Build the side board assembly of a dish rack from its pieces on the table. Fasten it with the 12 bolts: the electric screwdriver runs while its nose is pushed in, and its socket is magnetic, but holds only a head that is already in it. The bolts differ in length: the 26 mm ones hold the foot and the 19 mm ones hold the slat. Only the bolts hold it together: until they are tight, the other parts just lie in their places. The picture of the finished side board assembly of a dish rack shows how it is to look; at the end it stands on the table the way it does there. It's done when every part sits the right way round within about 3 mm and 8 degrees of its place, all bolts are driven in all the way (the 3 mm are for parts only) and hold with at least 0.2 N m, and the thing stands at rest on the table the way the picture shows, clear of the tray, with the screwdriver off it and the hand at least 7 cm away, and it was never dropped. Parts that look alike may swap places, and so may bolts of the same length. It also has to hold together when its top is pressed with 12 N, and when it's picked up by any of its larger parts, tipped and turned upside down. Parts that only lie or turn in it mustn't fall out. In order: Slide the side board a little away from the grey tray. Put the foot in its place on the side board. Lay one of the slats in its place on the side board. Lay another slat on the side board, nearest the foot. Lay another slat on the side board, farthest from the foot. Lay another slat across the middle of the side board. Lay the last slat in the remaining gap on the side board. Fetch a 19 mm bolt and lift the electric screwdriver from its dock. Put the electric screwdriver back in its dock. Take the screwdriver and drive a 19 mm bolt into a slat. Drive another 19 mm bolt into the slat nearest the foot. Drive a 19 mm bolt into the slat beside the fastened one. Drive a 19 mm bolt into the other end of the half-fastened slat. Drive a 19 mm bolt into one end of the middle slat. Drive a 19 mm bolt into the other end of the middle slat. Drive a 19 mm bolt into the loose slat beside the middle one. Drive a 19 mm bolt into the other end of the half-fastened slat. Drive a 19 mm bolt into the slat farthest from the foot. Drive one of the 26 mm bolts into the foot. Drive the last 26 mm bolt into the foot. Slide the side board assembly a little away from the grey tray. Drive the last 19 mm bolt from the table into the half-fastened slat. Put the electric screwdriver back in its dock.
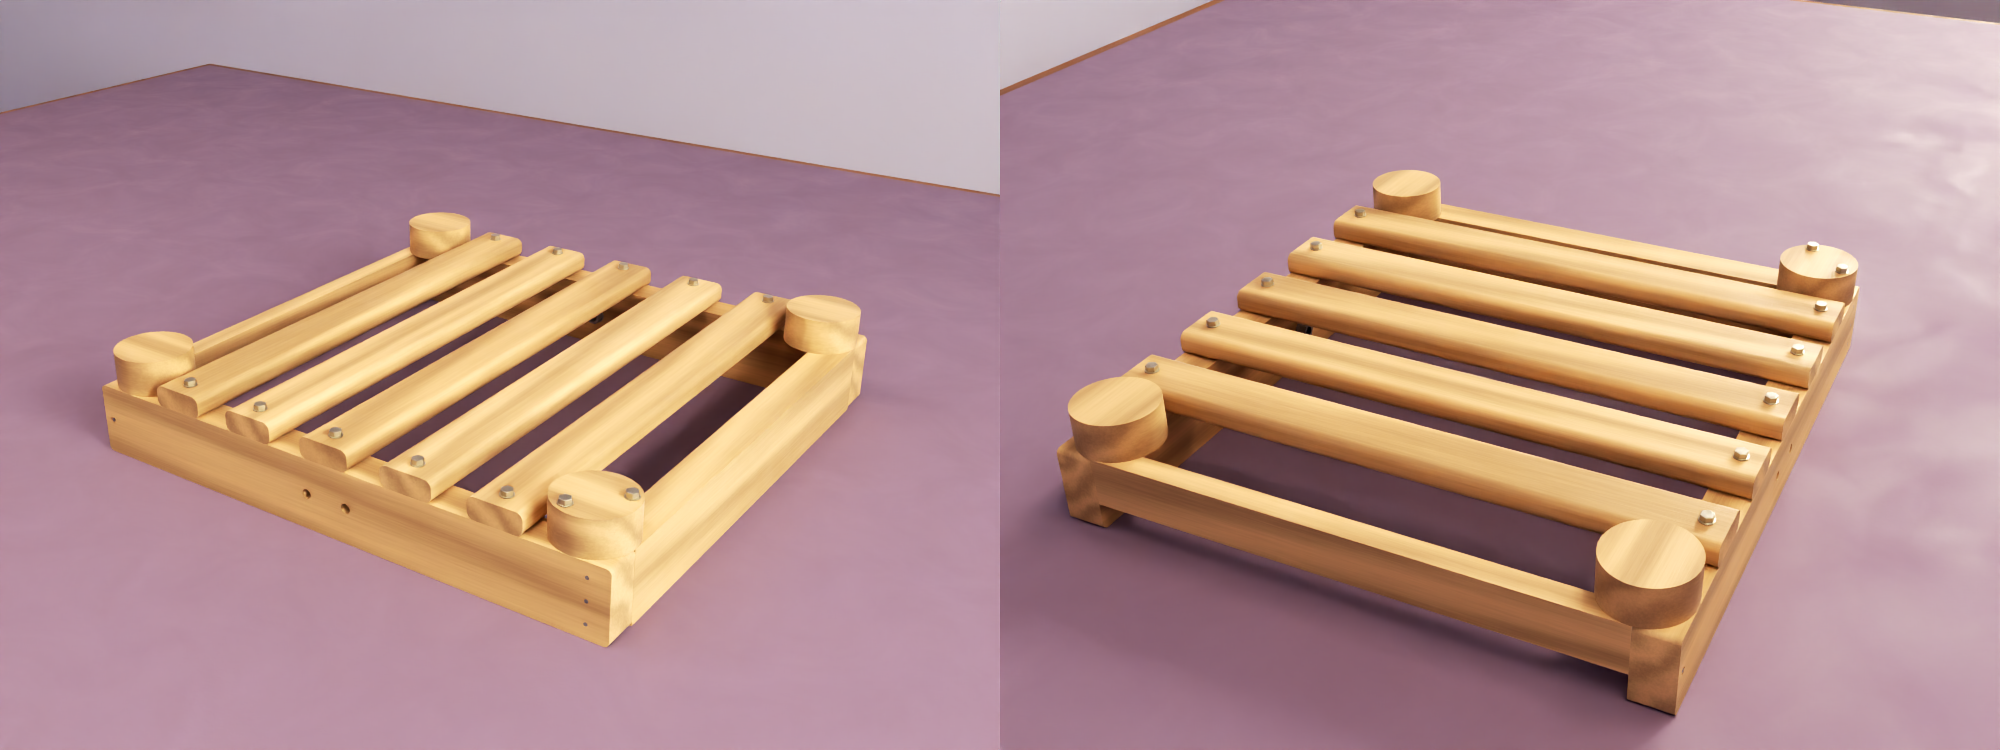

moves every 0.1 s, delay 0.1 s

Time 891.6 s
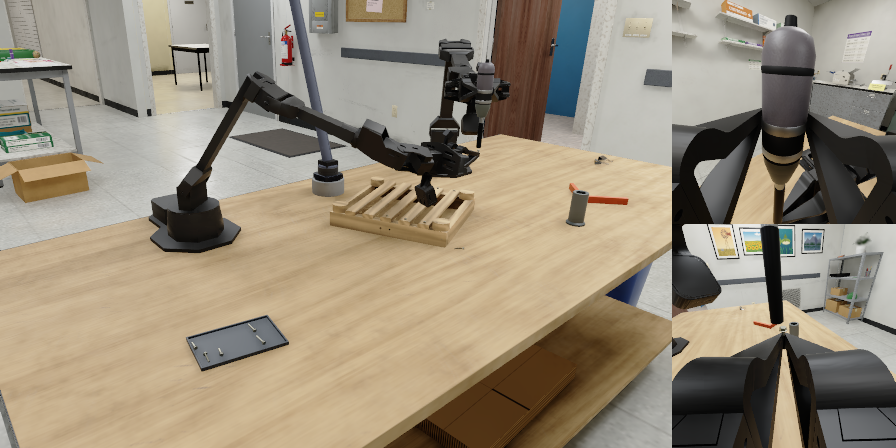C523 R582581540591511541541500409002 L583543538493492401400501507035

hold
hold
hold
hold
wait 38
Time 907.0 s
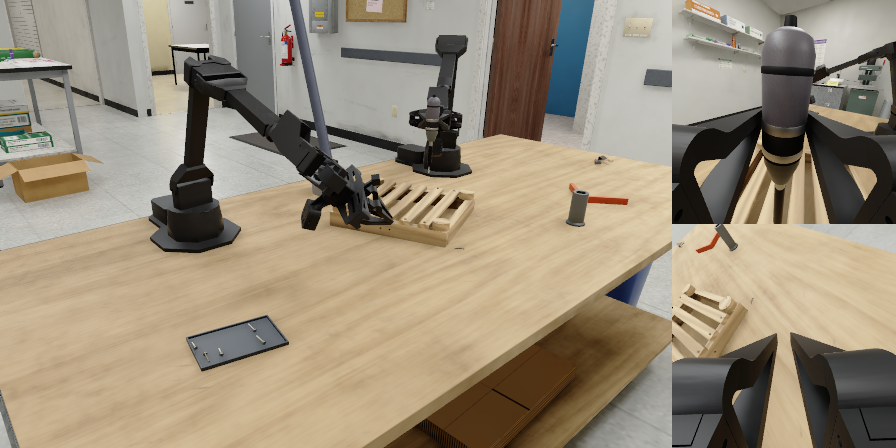C523 R522600479567569526504531405012 L564573600470487406405501530035

R446514442500516520500 L493521512
R445515444500517520500 L496516506
R444517445500517520500 L498509503
R444518447500517520500 L498503502
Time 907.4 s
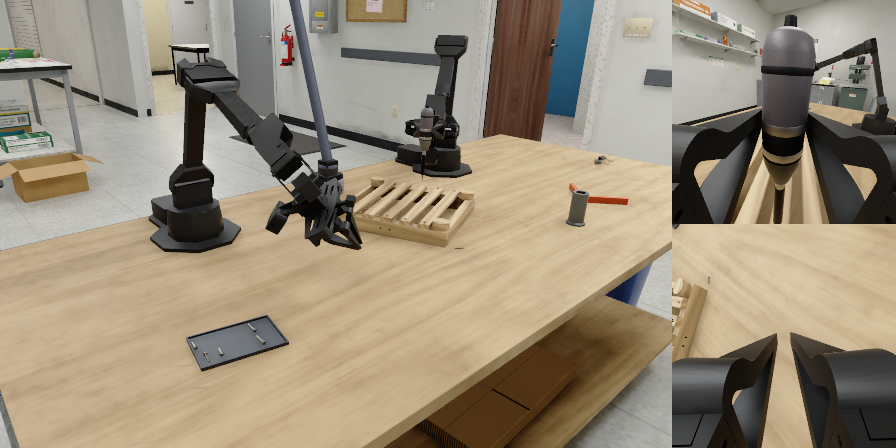C523 R505606463553583517480532407012 L562580604467486407406500533035

R443519449500518520500
R442517450500518520500
R441516451500519520500
R440515451499519519500
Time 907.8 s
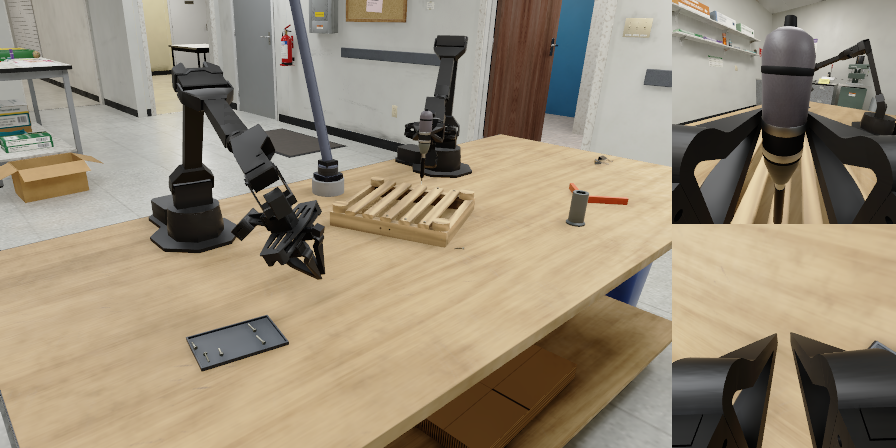C523 R487614448536593510456526414012 L562581604467486407406500534035

R439514452498520519500
R438512453498521520500
R437509455498521520500
R442508460498519518500
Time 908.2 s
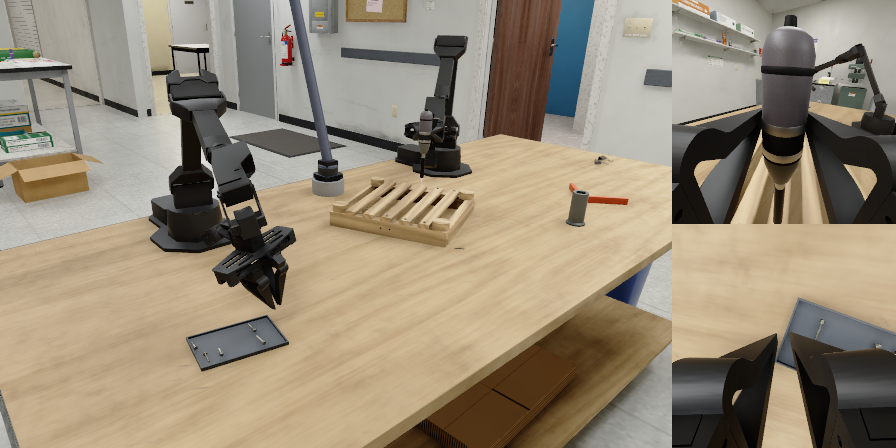C523 R468620435517599505434515426012 L562581604467486407406500534035

R449509465497517515500
R463512474497512511500
R477514482
R489512489498504503500
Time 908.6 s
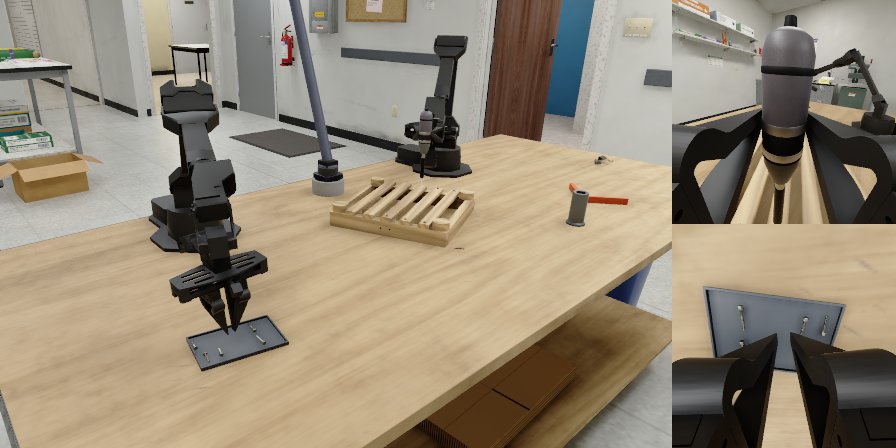C523 R453625426501600503421502439012 L562581604467486407406500534035

R496507492
hold
hold
R499496495
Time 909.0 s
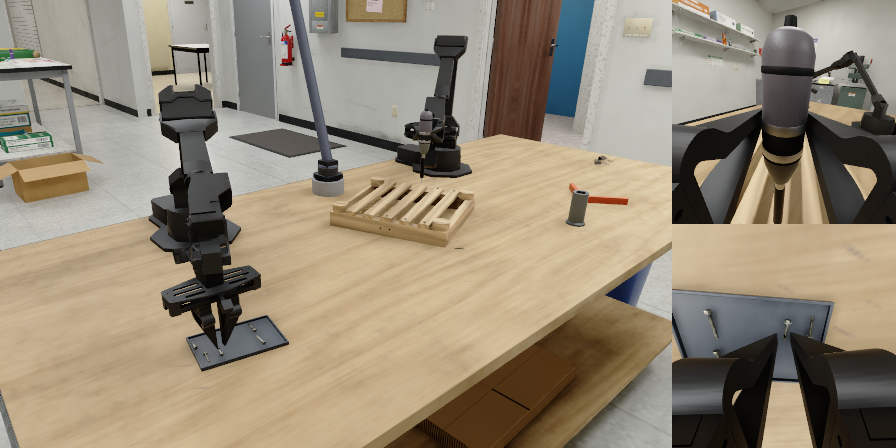C523 R452629425499600502420501441012 L562581604467486407406500534035

hold
hold
hold
hold
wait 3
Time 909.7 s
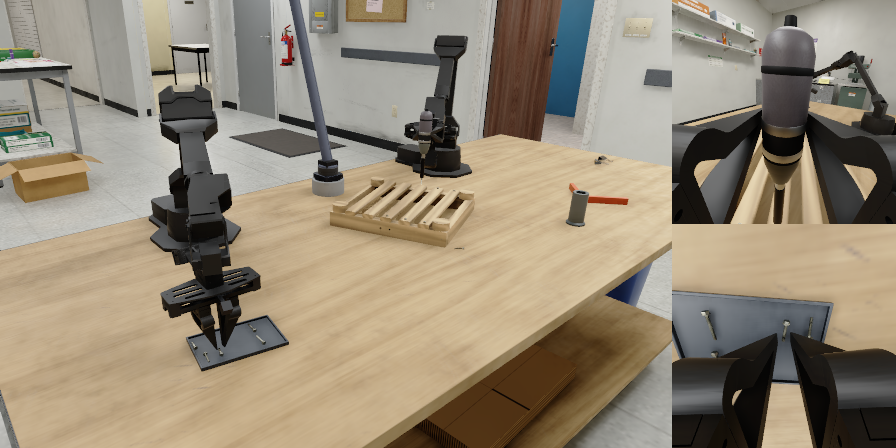C523 R451629424499600502420501441012 L562581604467487407406500534035

hold
hold
hold
hold
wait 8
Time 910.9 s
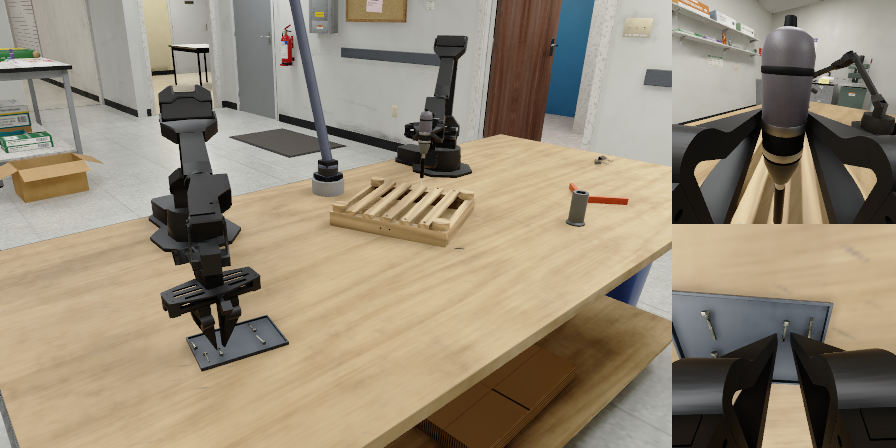C523 R451629424499600502420501441012 L562581604467487407406500534035

hold
hold
hold
hold
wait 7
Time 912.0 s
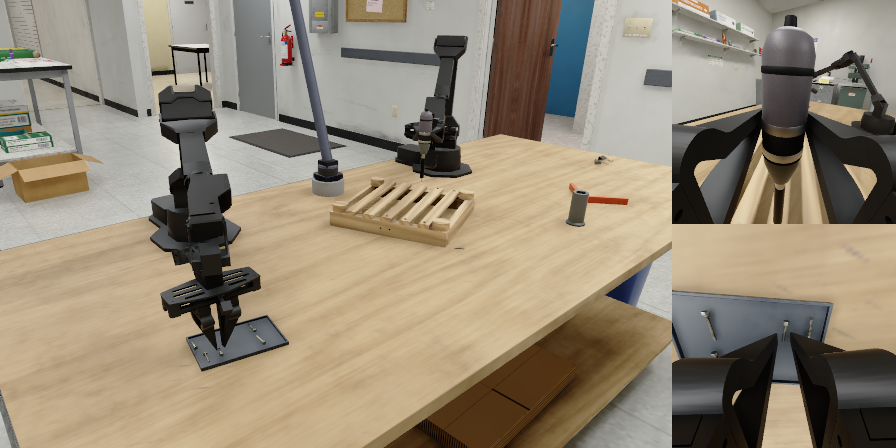C523 R451629424499600502420501441012 L562581604467487407406500534035

hold
hold
hold
hold
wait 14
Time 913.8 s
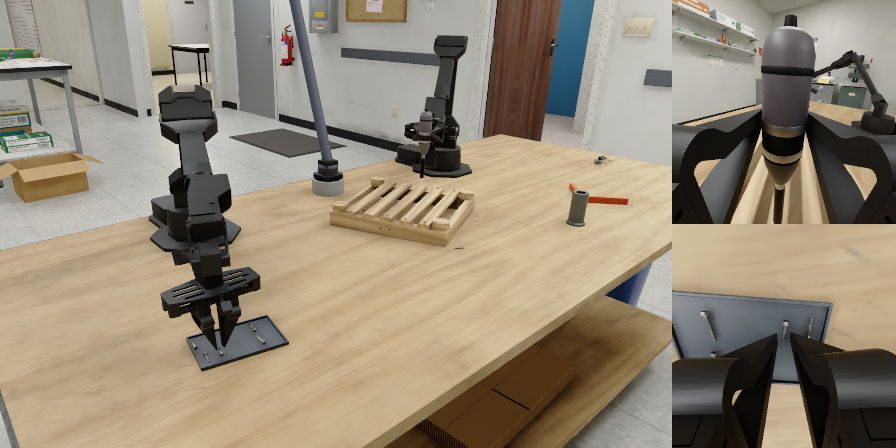C523 R451629424499600502420501441012 L562581605467487407406500534035

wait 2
L500495500
R501497496 L501496499499499501500
R501501496 L502497498
R501502496 L501501498500499501500
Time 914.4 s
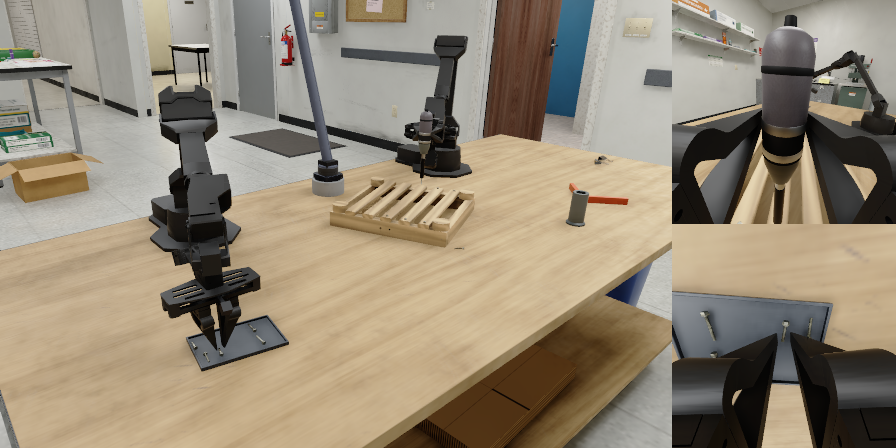C523 R451629424499600502419501441012 L562581604467487407406500533035

R501502496499501499500 L500505498501499500500
R501502497 L500504498501499500500
R502501497 L500501499
R502499496
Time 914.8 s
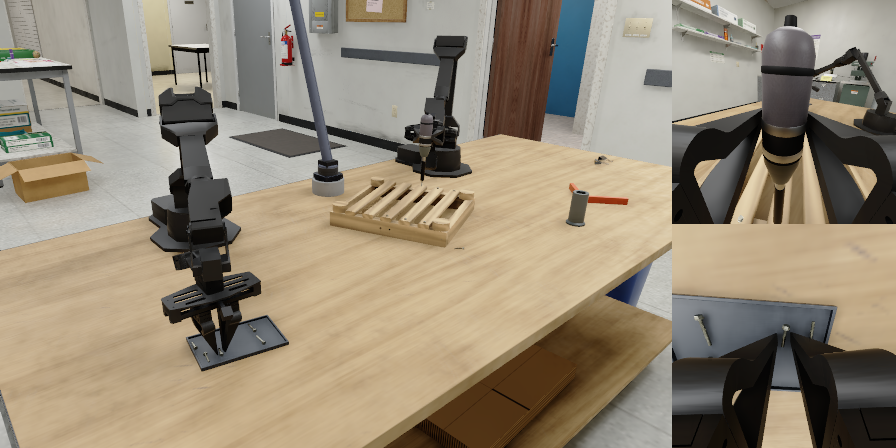C523 R452631424499600503419501441012 L563583604468489406405500532035

hold
R501499496498501499488
hold
hold
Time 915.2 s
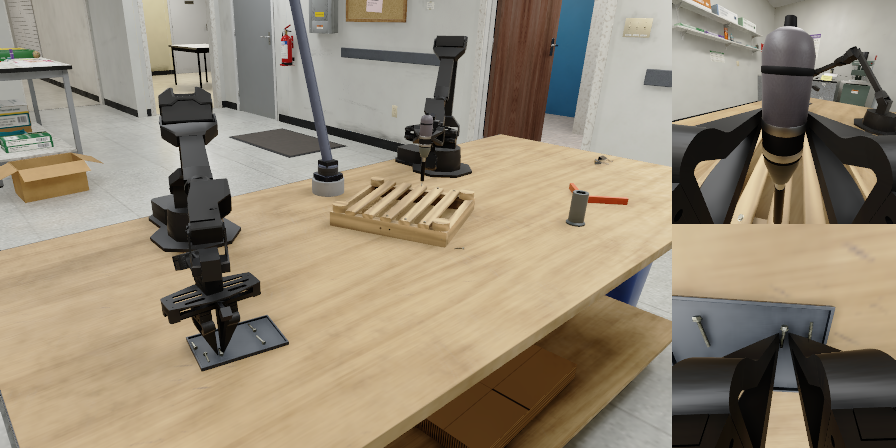C523 R451631423499600502419500442002 L563584604468489406405500532035

hold
hold
hold
hold
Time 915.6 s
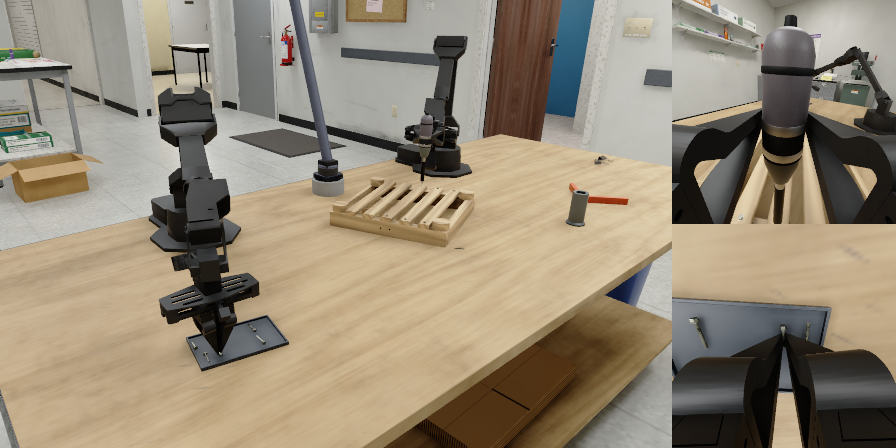C523 R451631423499600502419500442002 L563584604468489406405500532035

hold
hold
hold
hold
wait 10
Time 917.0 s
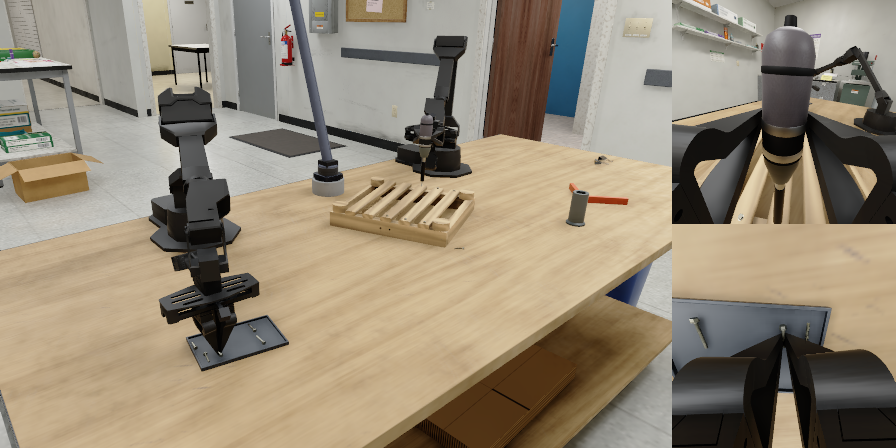C523 R451631423499600502419500442002 L563584604468489406405500532035

hold
hold
hold
hold
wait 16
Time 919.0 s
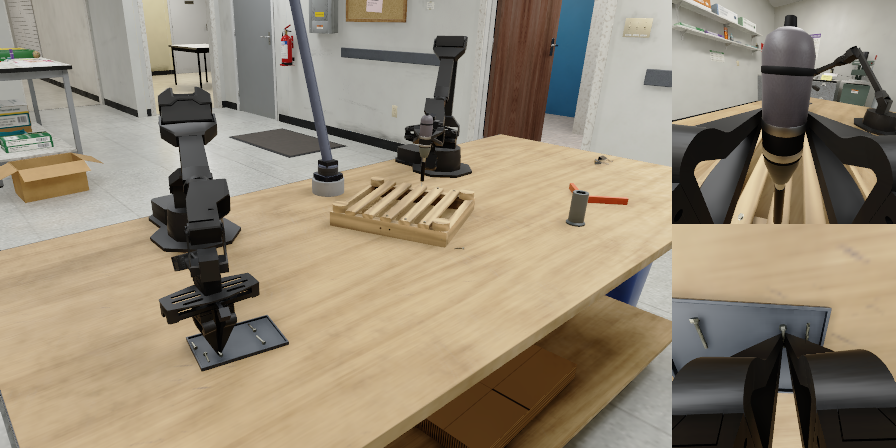C523 R451631423499600501419500442002 L563584604468489406405500532035

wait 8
L499497499
L498500498
L498502498
L497503498499501500500
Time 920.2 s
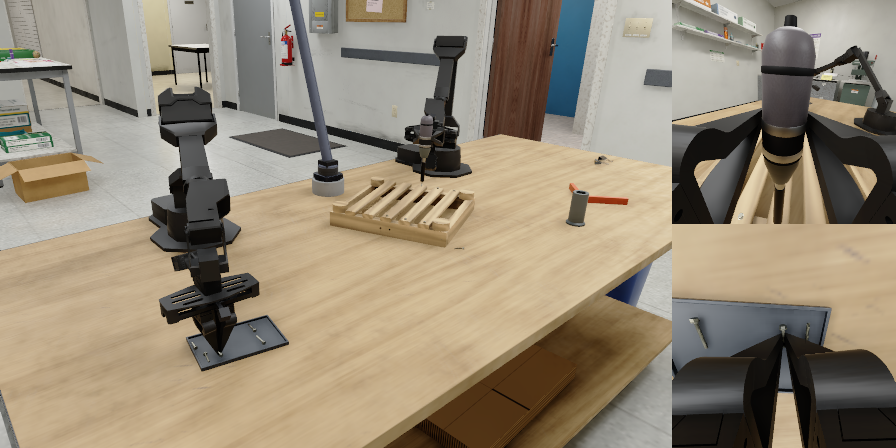C523 R451631423499600501419500442002 L563585604468490406405500532035

L497502498
L497500498498501499500
hold
L499499498499501501500
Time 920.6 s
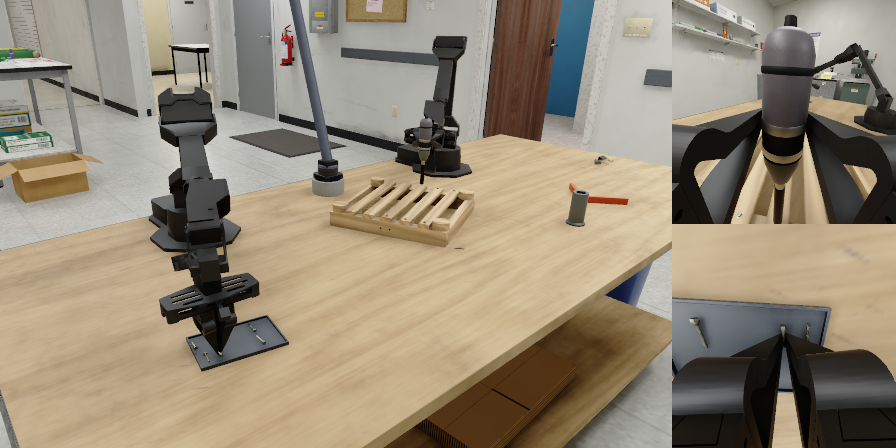C523 R451631423500600501419500442002 L562586604467490406406501533035

hold
L500499498500500501500
L499499499500500500500
hold
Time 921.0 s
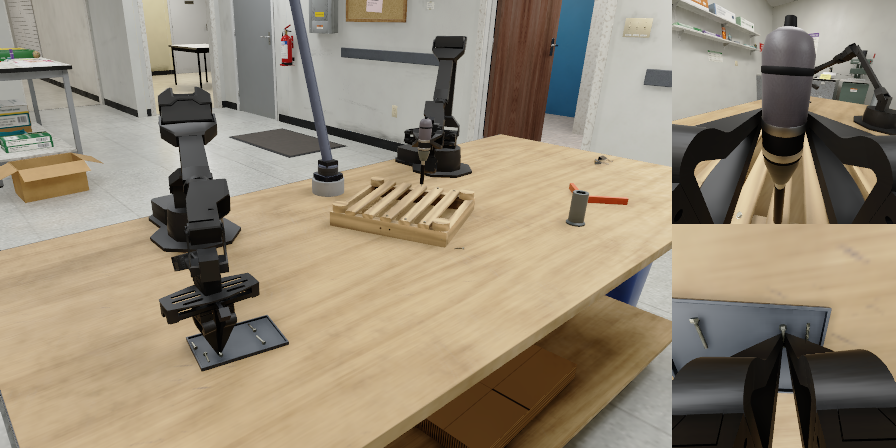C523 R451631423500600501419500442002 L562586604467489406406501533035

L499499499
hold
hold
hold
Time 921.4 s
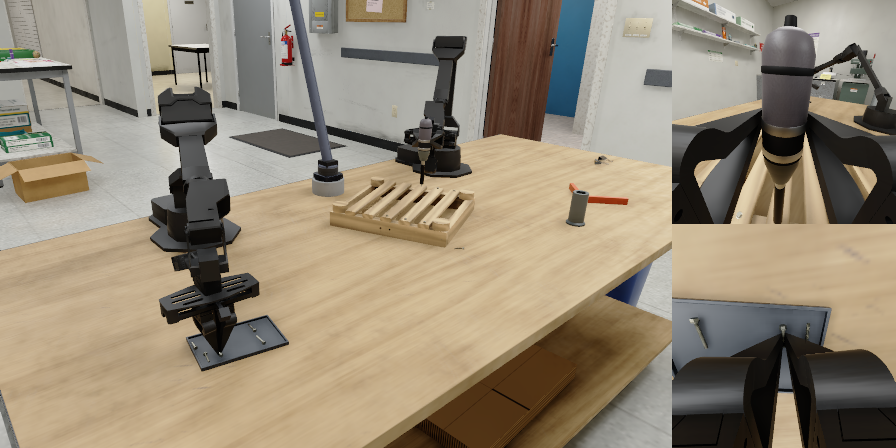C523 R451631423500600501419500442002 L562586604467490406406501533035

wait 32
R504497499
R504484497497500499500 L499501499
R504468493494500498500 L499504499501500499500
R505456494494499497500 L499505499
R509446496493498496500 L499505499
R519442502493494493500 L500505499
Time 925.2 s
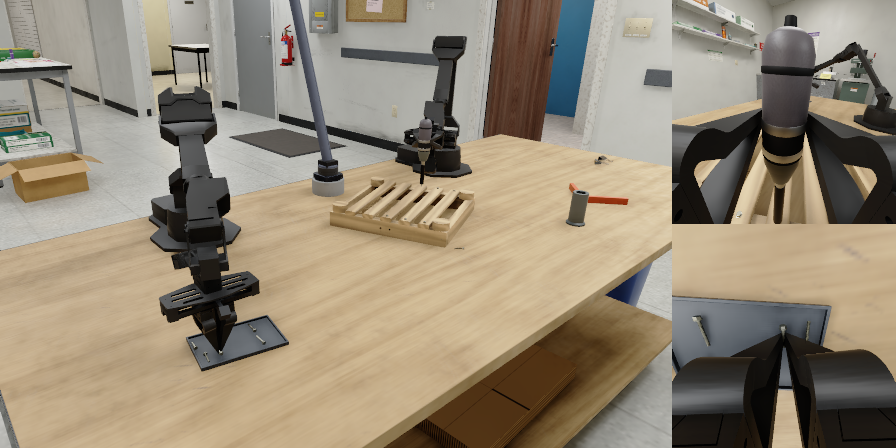C523 R451628424500600502419501441002 L562586603467490406406501533035

R530445510493490490500 L500505499502500499500
R544451520494485486500
R554456531495482483500 L500506500
R560460536495481481500
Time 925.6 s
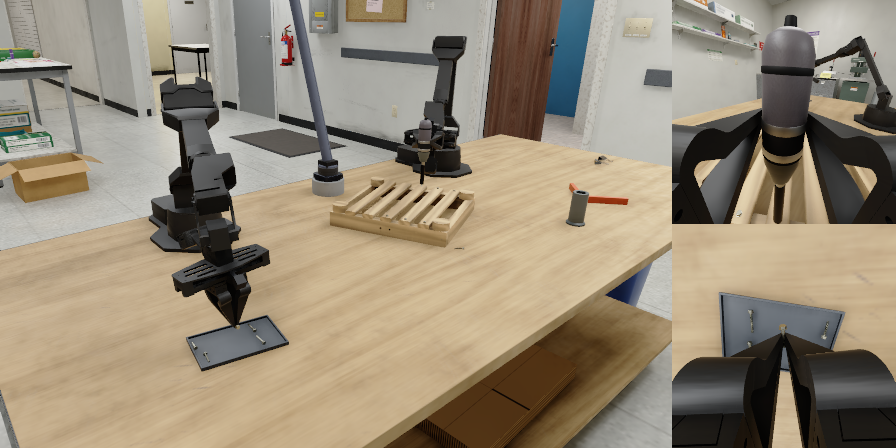C523 R462619429511599501428508431002 L562587603467490406406501533035

R562462538495480480500 L500506500
R563464540495481480500
R563466541495481479500
R564469543495482479500
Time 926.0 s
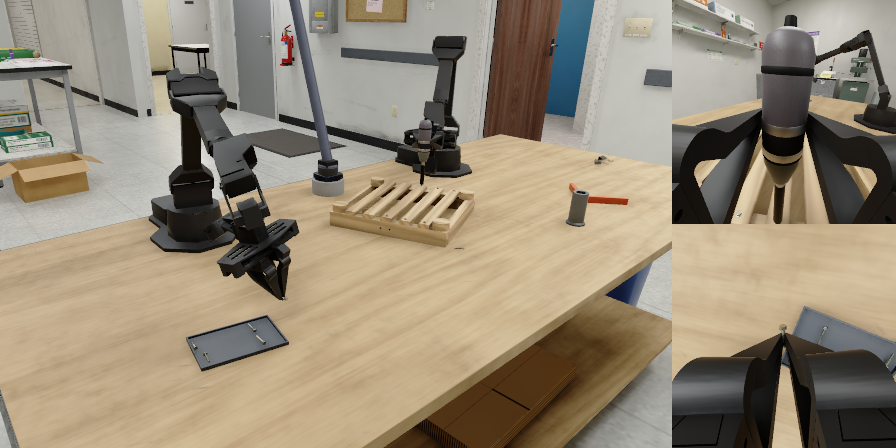C523 R480614441529596504447520418002 L562587603467490406406501533035

R564472544495482479500 L500507499
R563472546495483479500 L500507500
R562471547495484479500 L500507500502500499500
R560468548495485479500
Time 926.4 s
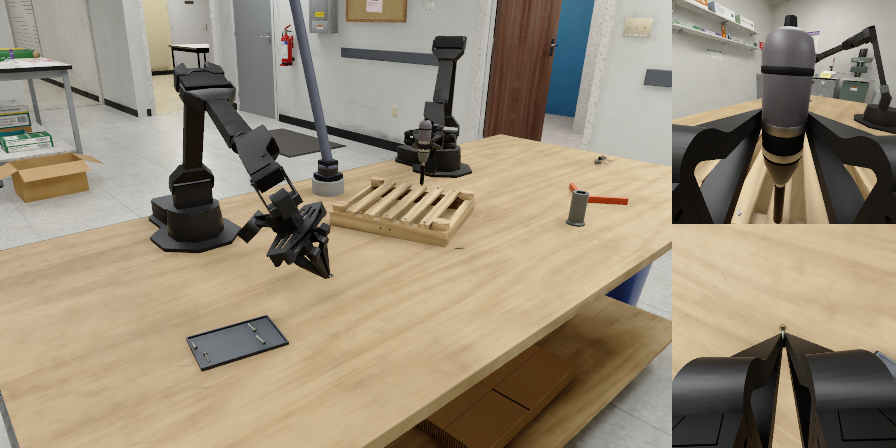C523 R499612455546588510469527409002 L562587603467490406406501533035

R558465547495486479500
R555462548495486478500 L501507500
R553459548495487478500
R549458547495488479500
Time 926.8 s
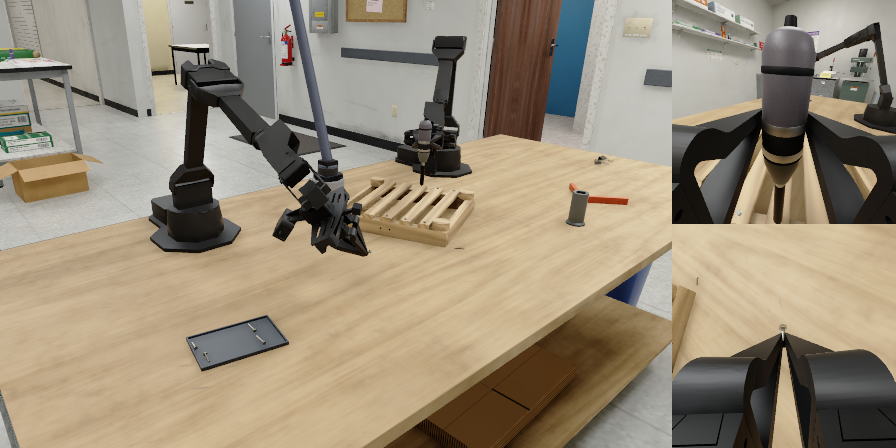C523 R516607470560578517489529405002 L562587603467490406406501533035

R544457544495489480500 L501507500
R536460537496491483500
R527465528497494486500
R517470518497497490500
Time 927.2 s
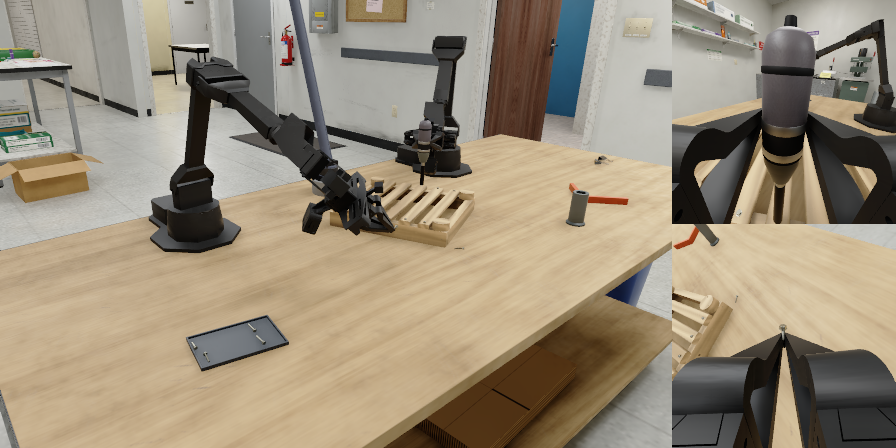C523 R528601481569568523504528404002 L562587603467490406406501533035

hold
R504477505
hold
R501479501497500496500
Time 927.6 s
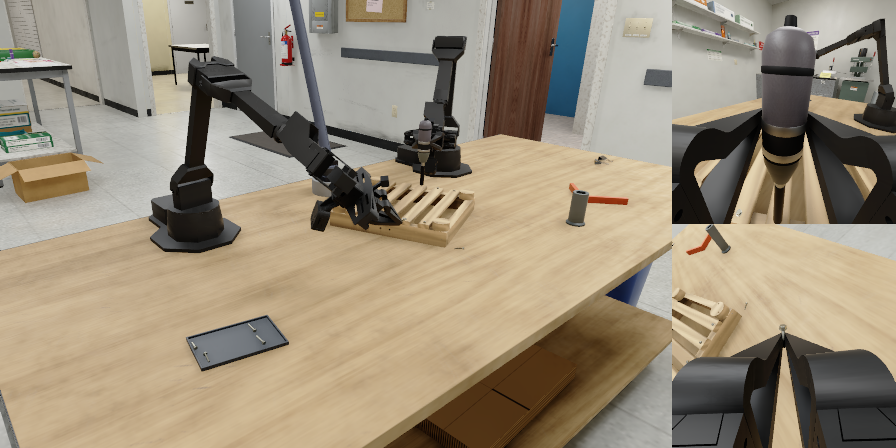C523 R530600484571566524506528404002 L562587603467490406406501533035

hold
L501507500
hold
hold
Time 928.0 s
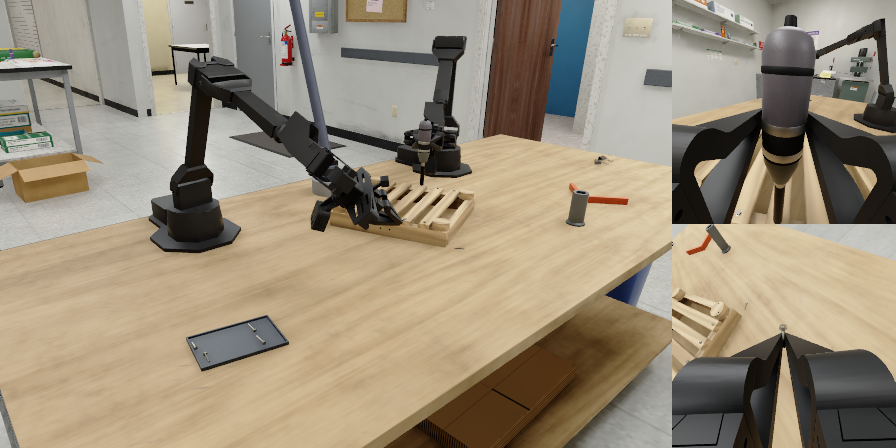C523 R530600484571566524506528404002 L562587603467490406406501533035

L501507500
L500507500
hold
L500507500
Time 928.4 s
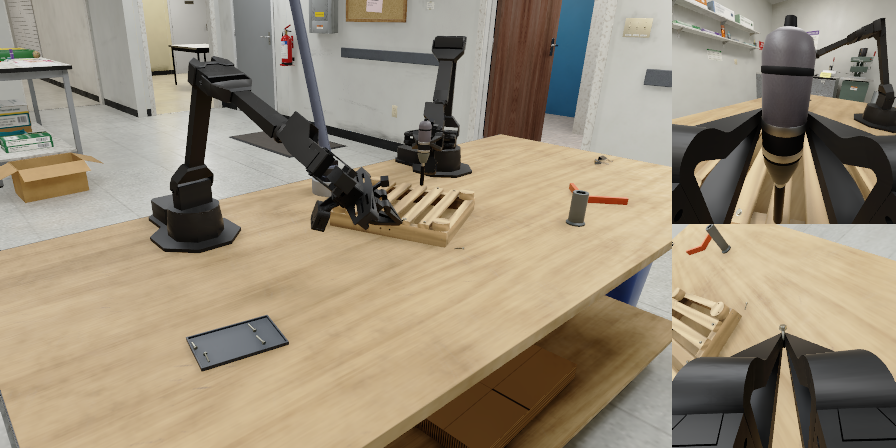C523 R530600484571566524506528404002 L562588603467491406406501533035

L500507500
hold
L500507500
hold
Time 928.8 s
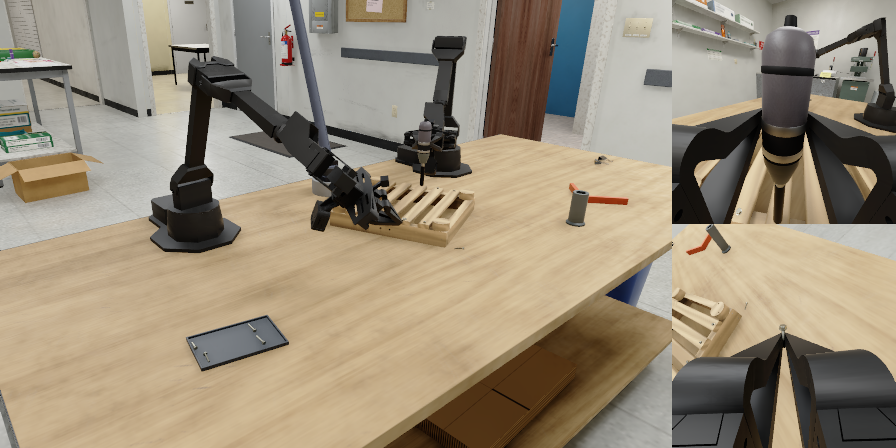C523 R530600484571566524506528404002 L562588603467491406406501533035

hold
hold
R501479501 L500507500502500499500
hold
